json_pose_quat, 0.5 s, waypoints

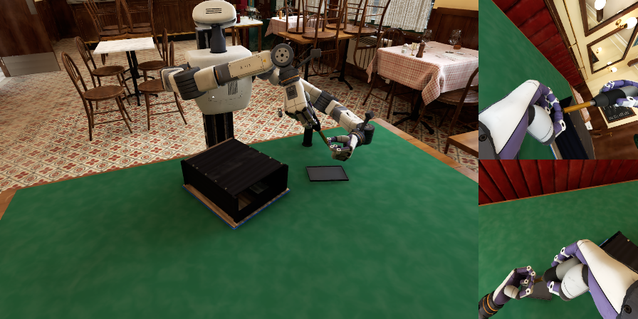R 613 177 1031, -2 59 -81, 81 -46 -36, 26, tips 16 23 124, 23 63 125, 6 65 125, -10 43 56, -22 42 51. L 609 250 912, -22 -97 12, -96 23 14, 0, tips 18 -39 106, 20 -51 108, 7 -45 64, -10 -42 57, -21 -41 52. Base. Camera 1362 -283 1441, -81 22 -55, 29 96 -4
{"right": {"position": [0.613, 0.177, 1.031], "rotation": [0.280, -0.844, -0.438, -0.131], "gripper": 0.026, "thumb": [0.016, 0.023, 0.124], "index": [0.023, 0.063, 0.125], "middle": [0.006, 0.065, 0.125], "ring": [-0.010, 0.043, 0.056], "little": [-0.022, 0.042, 0.051]}, "left": {"position": [0.609, 0.250, 0.912], "rotation": [0.618, 0.450, -0.485, 0.425], "gripper": 0.000, "thumb": [0.018, -0.039, 0.106], "index": [0.020, -0.051, 0.108], "middle": [0.007, -0.045, 0.064], "ring": [-0.010, -0.042, 0.057], "little": [-0.021, -0.041, 0.052]}, "base": [0.000, 0.000, 0.000]}

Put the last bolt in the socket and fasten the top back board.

{"right": {"position": [0.613, 0.177, 1.032], "gripper": 0.012, "thumb": [0.018, 0.047, 0.117], "index": [0.022, 0.051, 0.122], "middle": [0.005, 0.053, 0.121], "ring": [-0.010, 0.042, 0.056], "little": [-0.021, 0.041, 0.051]}, "left": {"position": [0.608, 0.248, 0.913], "rotation": [0.612, 0.454, -0.495, 0.418], "thumb": [0.019, -0.041, 0.104], "index": [0.020, -0.048, 0.105]}}
